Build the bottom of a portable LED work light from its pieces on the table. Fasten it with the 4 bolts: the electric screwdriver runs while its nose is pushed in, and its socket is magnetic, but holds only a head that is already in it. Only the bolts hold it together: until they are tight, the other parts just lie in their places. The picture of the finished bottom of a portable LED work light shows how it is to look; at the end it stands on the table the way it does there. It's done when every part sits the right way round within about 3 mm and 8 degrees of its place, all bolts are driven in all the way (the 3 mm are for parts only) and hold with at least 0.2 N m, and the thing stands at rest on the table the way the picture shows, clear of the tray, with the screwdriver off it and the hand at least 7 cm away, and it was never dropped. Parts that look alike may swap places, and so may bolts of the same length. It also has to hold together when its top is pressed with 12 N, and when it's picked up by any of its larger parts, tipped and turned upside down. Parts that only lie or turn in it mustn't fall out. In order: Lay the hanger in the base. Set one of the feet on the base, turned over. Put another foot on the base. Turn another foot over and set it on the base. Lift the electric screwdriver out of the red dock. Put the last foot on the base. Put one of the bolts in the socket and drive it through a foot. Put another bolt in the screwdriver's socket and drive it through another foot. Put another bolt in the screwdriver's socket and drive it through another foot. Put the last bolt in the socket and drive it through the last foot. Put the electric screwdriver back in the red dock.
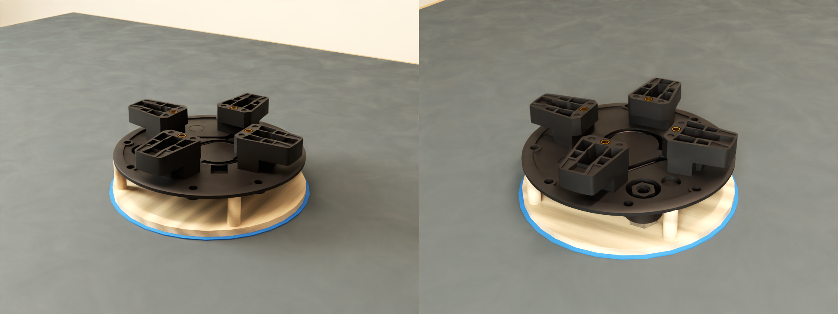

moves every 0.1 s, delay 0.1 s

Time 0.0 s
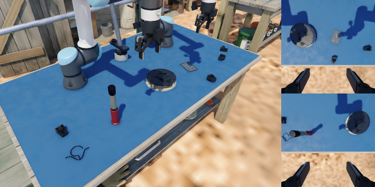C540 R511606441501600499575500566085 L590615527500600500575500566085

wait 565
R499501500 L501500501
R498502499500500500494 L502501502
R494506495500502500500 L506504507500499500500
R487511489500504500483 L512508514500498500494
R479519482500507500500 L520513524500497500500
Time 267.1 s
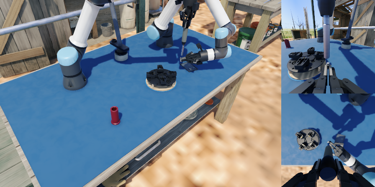C540 R568611540500600498575501566035 L570671541402518498498500600003

hold
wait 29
R500500500
R499503501
R498506501
R498507502
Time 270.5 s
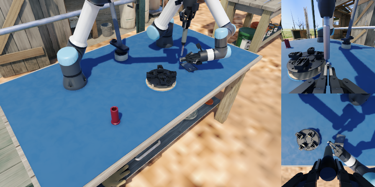C540 R568613540500600498575501566035 L570671541402519498498500600003

R498507502
R498506501 L500499500
R498504500
R499503500
R500502500
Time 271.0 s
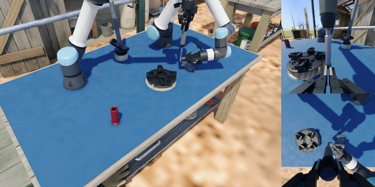C540 R567616541500600498575501566035 L570671541402519498498500600003

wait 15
R500502500
hold
R500502500
R500503500
hold
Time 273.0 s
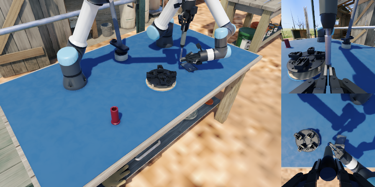C540 R567617540500600498575501566035 L570671541402519498498500600003

R499503500
hold
R500503500
R500504500
hold
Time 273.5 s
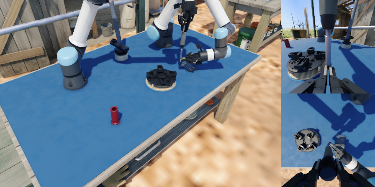C540 R567617540501600498575501566035 L570671541402519498498500600003

hold
hold
hold
hold
hold
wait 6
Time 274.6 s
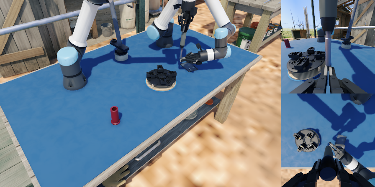C540 R567618540501600498575501566035 L570671541402519498498500600002

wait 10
L500499500500500500514
L500499500500500500509
hold
hold
hold
L500501500
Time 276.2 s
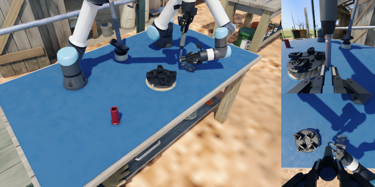C540 R567618540500600498575501566035 L570671541402519498498500600015

hold
hold
hold
hold
hold
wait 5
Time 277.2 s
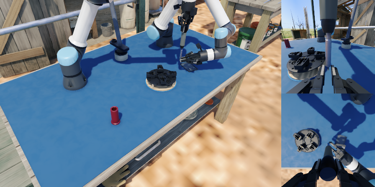C540 R567618540500600498575501566035 L570671541402519498498500600015

hold
hold
hold
hold
hold
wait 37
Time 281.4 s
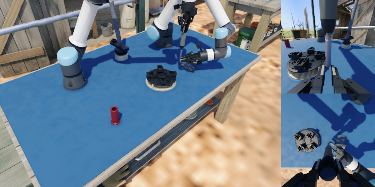C540 R567618540500600498575501566035 L570671541402519498498500600015

hold
hold
hold
hold
hold
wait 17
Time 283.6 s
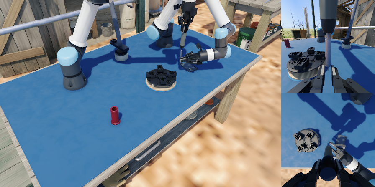C540 R567618540500600498575501566035 L570671541402519498498500600015

hold
hold
hold
hold
hold
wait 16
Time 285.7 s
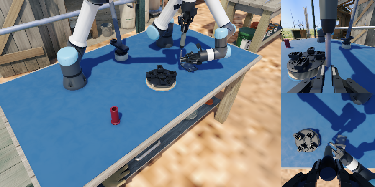C540 R567618540500600498575501566035 L570671541402519498498500600015

hold
hold
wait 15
R500498500 L501500500
R500494500 L505500501
R499489500 L510500501501500499500
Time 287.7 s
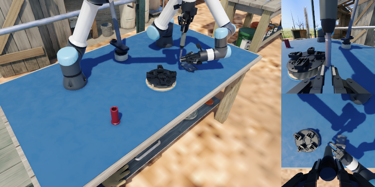C540 R567618540500600498575501566035 L570671541402519498498500600015

R494484498 L516501502503502495500
R486480495 L520502503505505488500
R476482491 L520504505509507478500
R464489487 L518506507513507467500
R458499485 L516508508514503460500
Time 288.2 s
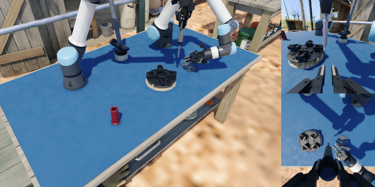C540 R559610538501600498575501566035 L579672543410542508504489599015

R455506484 L515508509512498456500
R456512484 L514508509509492454504
R461517486 L514508508504487453500
R472518489 L513509506499484456500
R482516494 L510511505495482462500
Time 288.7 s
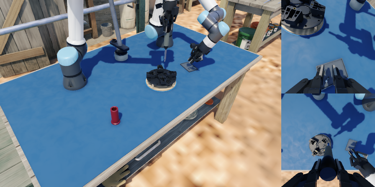C540 R536617530501600499575500566035 L588677547464593512476479595019

R491511497 L507512504494484471497
R498505498 L505511503495490482500
R500501499 L502509501496495490500
L500505501
hold
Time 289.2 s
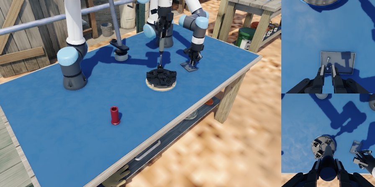C540 R533621528500600498575501566035 L591683548499600500452500588016

L500501500
hold
hold
hold
hold
hold
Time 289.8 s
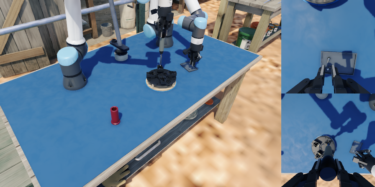C540 R533621528500600498575501566035 L591683549500600500453500588016

hold
hold
hold
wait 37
R500500500 L500501500
R499502499 L500503500500499500503
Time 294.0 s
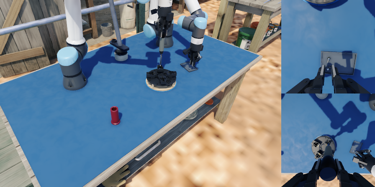C540 R533621528500600498575501566035 L591683548500600500453500588016

R499505499 L500507500500498500503
R500507499 L500510501500498500495
R500509499 L500512501500498500500
R500509498 L500512500
R501507499 L499511501
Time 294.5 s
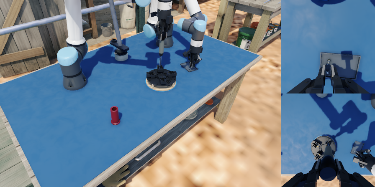C540 R533626527500600498575501566035 L591689549500600500450500586012

R501505500 L500508501
R500505500 L500506500
R500504500 L500504499
hold
L500501500
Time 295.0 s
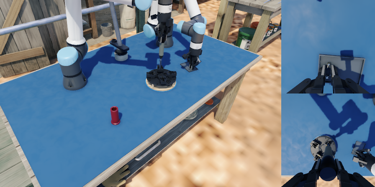C540 R533628527500600498575501566035 L591692549500600500450500586012

R500499500
L500501500500500500494
L500501500500500500494
L500501500500500500494
hold
hold
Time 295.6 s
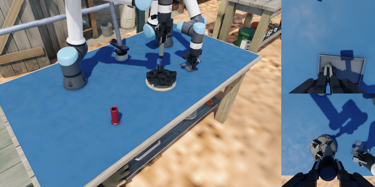C540 R533628527500600498575501566035 L591692549500600500450500586003

hold
hold
hold
hold
hold
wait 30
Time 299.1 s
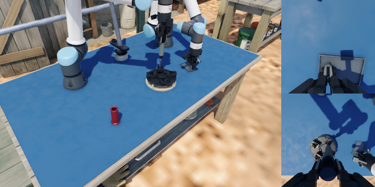C540 R533628527500600498575501566035 L591692549500600500450500586003

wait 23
R500500500
R500503500
R500505500
R500506500
R500506500
R500506500
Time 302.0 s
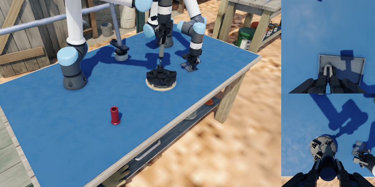C540 R533631527500600498575501566035 L591692549500600500450500586003

R500506500
R500506500
R500506500
R500506500
hold
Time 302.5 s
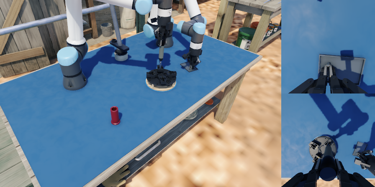C540 R533634527500600499575501566035 L591692549500600500450500586003

hold
R499505500
hold
R500505500
R500505500
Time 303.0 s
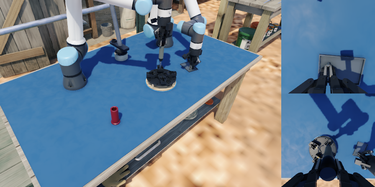C540 R533634527500600499575501566035 L591692549500600500450500586003

R499506500
hold
hold
hold
hold
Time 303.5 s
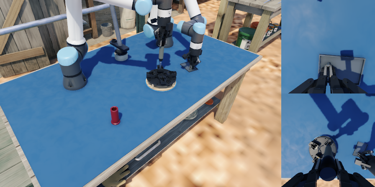C540 R533634527500600499575501566035 L591692549500600500450500586003

R500506499
hold
hold
hold
hold
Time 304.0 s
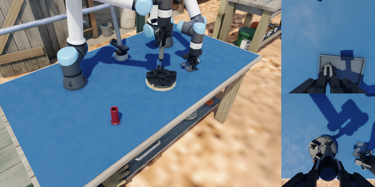C540 R533634527500600499575501566035 L591692549500600500450500586003

hold
hold
R499506500
hold
hold
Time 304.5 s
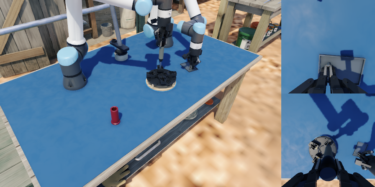C540 R533634527500600499575501566035 L591692549500600500450500586003

R500506500499500500500
hold
hold
hold
hold
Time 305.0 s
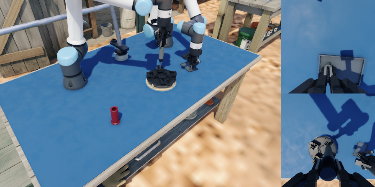C540 R533635527500600499575501566035 L591692549500600500450500586003

hold
hold
hold
R500506500
hold
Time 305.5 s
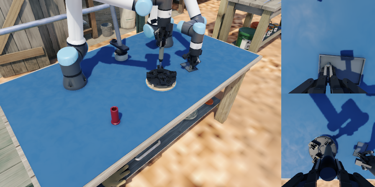C540 R533635527500600499575501566035 L591692549500600500450500586003

hold
hold
hold
hold
hold
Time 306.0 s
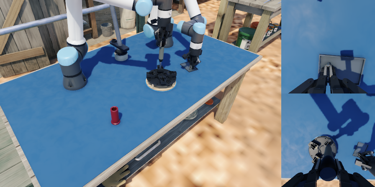C540 R533635527500600498575501566035 L591692549500600500450500586003

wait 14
R499505500 L500500500
R499501500 L500497500501500501500
R500495500 L500491500501501502500
R500486500 L498485499502504506500
R500475499 L495481498505510515500
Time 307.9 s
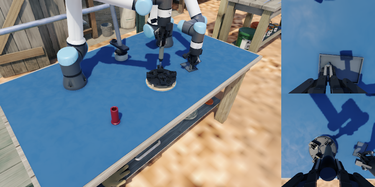C540 R533634528500600498575501566035 L591689549497600501451498587003

R503466500 L492479496506515525500
R509465503 L489481495505518535500
R519466507 L486482493501518542500
R531468510 L484483492496515546500
R541472514 L483483491492510548500
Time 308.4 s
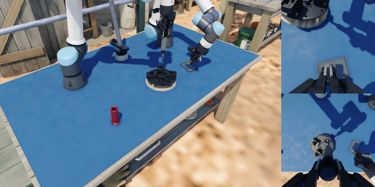C540 R539616529500600498575501566035 L585679546447583514487475596003

R546477517 L483485490488504547500
R548484518 L482487490485498543500
R545494517 L480489492486494536500
R537502514 L480492494489493526500
R524508509 L483496496494495515500
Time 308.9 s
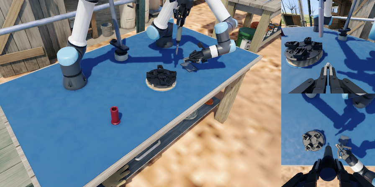C540 R563608538500600498575502566035 L574671542404529502501496600003

R513508505 L488498498497497508500
R505505501 L494500500
R500501500 L498500500
hold
L500500500
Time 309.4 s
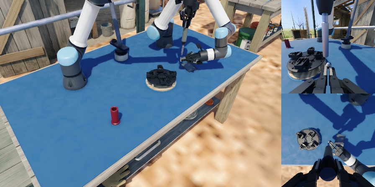C540 R568611540500600498575501566035 L570671541402519498498500600003

hold
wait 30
L499500500
L499500500500500498500
L499500499501500497500
L499500500501500496500
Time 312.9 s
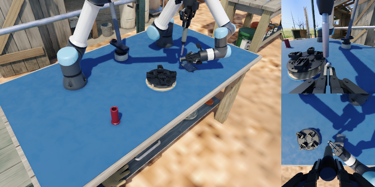C540 R568611540500600498575501566035 L570671541402521498498500600003

L499499500500500495500
L500499500500500496500
L500500500500500497500
L500500500
hold
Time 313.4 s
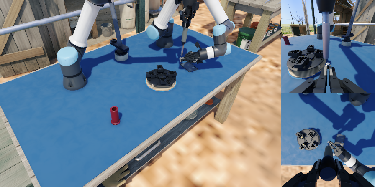C540 R568611540500600498575501566035 L569671541404527498498500600003

hold
hold
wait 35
L500500500500500499500
L500500500500500498500
L500500500500500497500
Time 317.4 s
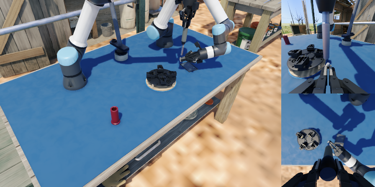C540 R568611540500600498575501566035 L569670541404528498498500600003

L500500500500500496500
L501500500500500494500
L501499500500500495500
L500499500500500496500
hold
